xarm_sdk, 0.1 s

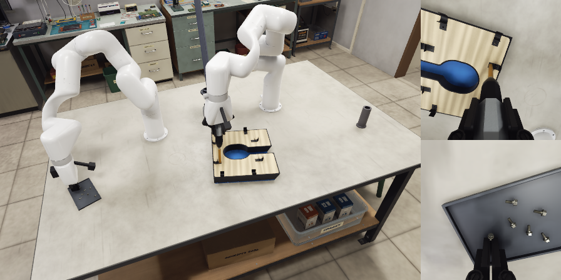R 309 -722 28, 0 -5 -100, 100 4 0, 2. L 421 -104 227, -2 -1 -100, 0 -100 1, 29. Camera 1276 -384 923, -74 21 -64, 32 95 -6
right.set_servo_cartesian([308.7, -721.6, 28.3, -179.9, 2.6, 92.0])
right.set_gripper_position(18)
left.set_servo_cartesian([421.1, -103.6, 227.0, 179.7, 1.2, 0.1])
left.set_gripper_position(273)

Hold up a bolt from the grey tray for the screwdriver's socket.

right.set_servo_cartesian([308.3, -718.4, 37.8, -180.0, 2.4, 91.8])
right.set_gripper_position(0)
left.set_servo_cartesian([420.2, -103.5, 228.5, 178.3, 2.2, 0.8])
left.set_gripper_position(0)
